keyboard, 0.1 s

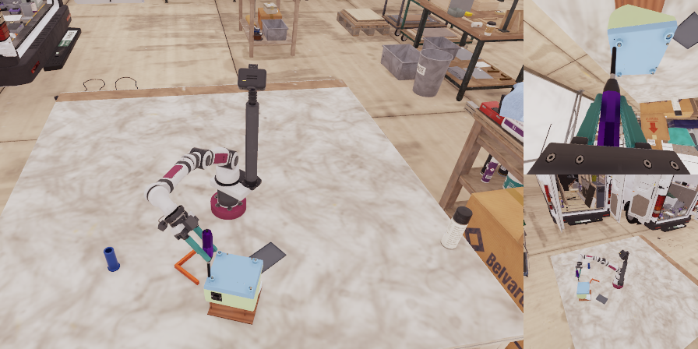R -129 944 782, 64 70 -30, 42 0 91, 30. Camera 1292, 2 63 78, 100 -3 0

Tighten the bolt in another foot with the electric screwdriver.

> d2 w2 x30
